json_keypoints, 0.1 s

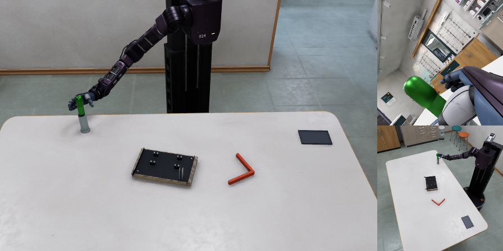R 192 -700 154, 96 -27 9, -28 -95 13, 81, tips 13 -11 103, 18 89 104, 3 89 105, -11 90 102, -23 87 86. Base. Camera 1737 -859 1328, -68 32 -66, 42 91 1
{"arm": {"points": [76.6, -666.7, 143.6, 205.8, -651.9, 147.8, 177.2, -747.4, 160.7], "thumb": [12.8, -10.7, 103.2], "index": [18.0, 89.2, 103.9], "middle": [3.0, 89.2, 105.1], "ring": [-10.7, 90.1, 102.2], "little": [-23.5, 86.9, 86.3]}, "base": [0.0, 0.0, 0.000]}

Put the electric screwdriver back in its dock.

{"arm": {"points": [43.6, -660.9, 141.2, 172.7, -645.8, 145.9, 144.2, -741.4, 159.2], "thumb": [12.7, -10.7, 103.2], "index": [18.0, 89.4, 103.7], "middle": [2.9, 89.8, 105.8], "ring": [-10.8, 90.3, 102.0], "little": [-23.7, 88.6, 85.9]}}
